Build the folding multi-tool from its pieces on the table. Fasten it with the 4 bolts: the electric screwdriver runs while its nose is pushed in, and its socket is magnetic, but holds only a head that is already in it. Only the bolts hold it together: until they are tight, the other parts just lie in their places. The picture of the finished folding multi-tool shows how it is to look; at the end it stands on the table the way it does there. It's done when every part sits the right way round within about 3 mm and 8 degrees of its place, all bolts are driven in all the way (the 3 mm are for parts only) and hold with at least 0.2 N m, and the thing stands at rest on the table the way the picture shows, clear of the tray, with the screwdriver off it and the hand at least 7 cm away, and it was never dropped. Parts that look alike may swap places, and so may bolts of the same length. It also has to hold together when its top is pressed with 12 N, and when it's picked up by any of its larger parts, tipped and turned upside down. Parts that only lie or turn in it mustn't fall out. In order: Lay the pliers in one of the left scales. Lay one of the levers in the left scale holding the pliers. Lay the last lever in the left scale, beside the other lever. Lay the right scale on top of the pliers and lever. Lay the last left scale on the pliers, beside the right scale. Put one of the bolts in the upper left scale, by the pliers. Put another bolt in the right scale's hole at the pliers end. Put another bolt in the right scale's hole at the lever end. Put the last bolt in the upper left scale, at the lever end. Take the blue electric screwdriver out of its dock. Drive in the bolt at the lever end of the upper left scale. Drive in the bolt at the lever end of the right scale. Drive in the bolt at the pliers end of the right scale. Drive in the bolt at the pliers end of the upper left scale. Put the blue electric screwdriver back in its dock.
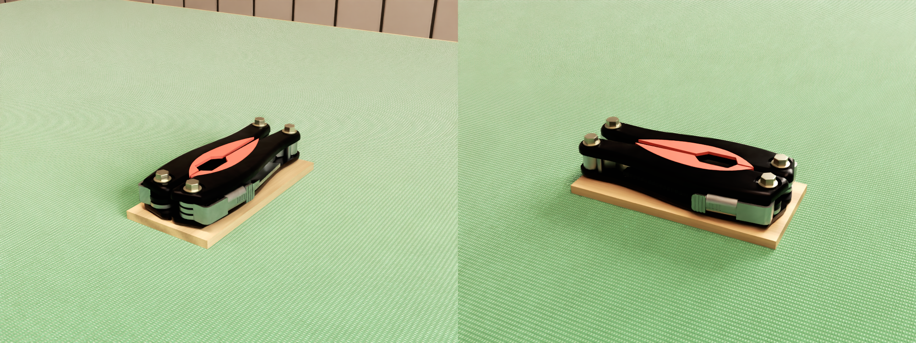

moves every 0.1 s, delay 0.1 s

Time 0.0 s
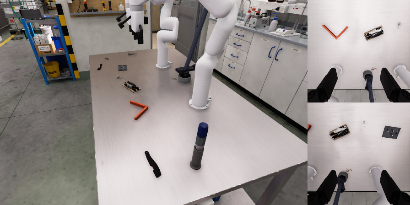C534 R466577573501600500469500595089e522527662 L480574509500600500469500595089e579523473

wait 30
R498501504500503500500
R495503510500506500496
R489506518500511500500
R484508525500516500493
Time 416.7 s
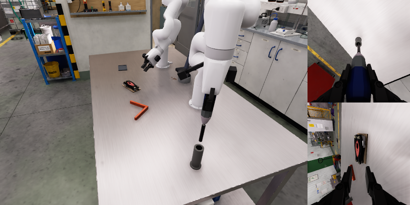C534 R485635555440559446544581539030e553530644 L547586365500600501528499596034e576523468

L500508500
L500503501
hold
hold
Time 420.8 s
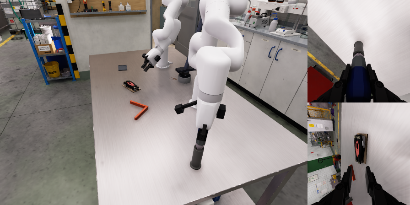C534 R485635555440559446544581539030e553530644 L547618365500600499528500596034e569524465

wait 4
L500500500
L500501500
L501502500
L501501500
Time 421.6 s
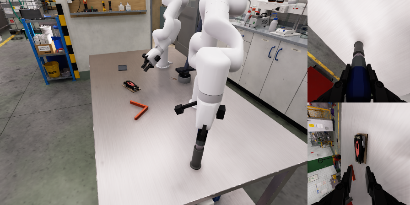C534 R485635555440559446544581539030e553530644 L547619365500600499528500596034e569524465

L501501500
hold
L501501500
hold
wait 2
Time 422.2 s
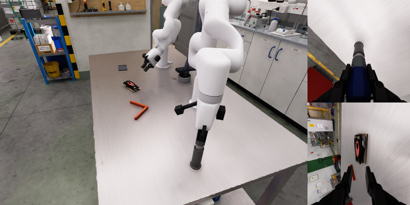C534 R485635555440559446544581539030e553530644 L547619365500600499528501596034e569524465

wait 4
L501500501
L501501501500500499519
hold
hold
L499500500500500500500
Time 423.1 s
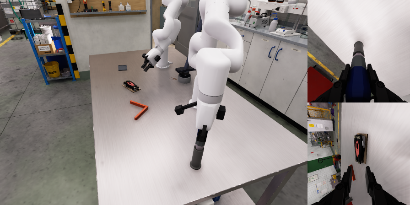C534 R485635555440559446544581539030e553530644 L547619366500600499528501596041e569524465

hold
hold
L500499500
L500498500
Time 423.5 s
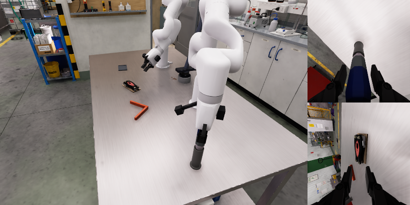C534 R485635555440559446544581539030e553530644 L547619366500600499528501596054e569524465

L500495500
L500490500
L500484500
L500478501
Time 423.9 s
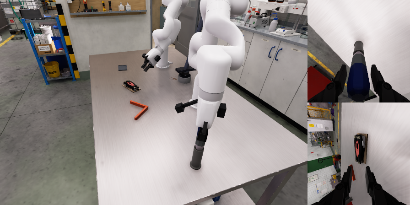C534 R485635555440559446544581539030e553530644 L547616365500600499528501596054e570524466

L500473501
L499468500
L498466500
L499469500
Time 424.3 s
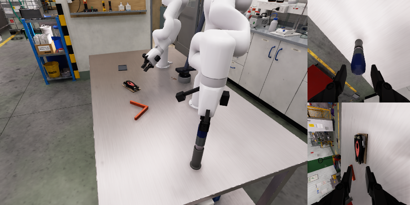C534 R485635555440559446544581539030e553530644 L547603366500600499528501596054e575523468

L500476500
L500485500
L500493500
L500497500
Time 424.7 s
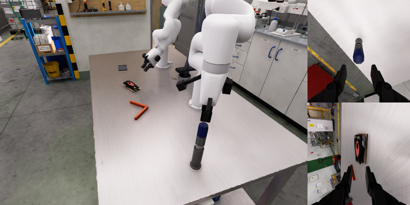C534 R485635555440559446544581539030e553530644 L547595366500600499528501596054e577523469

hold
hold
hold
hold
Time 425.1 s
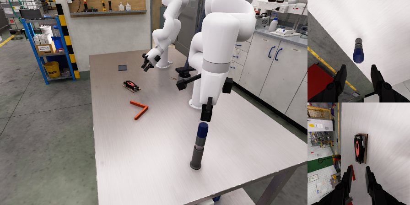C534 R485635555440559446544581539030e553530644 L547594366500600499528501596054e576523469

hold
hold
hold
hold
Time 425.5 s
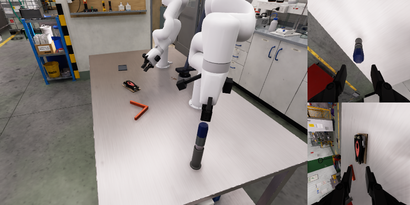C534 R485635555440559446544581539030e553530644 L547594366500600499528501596054e576523469

done
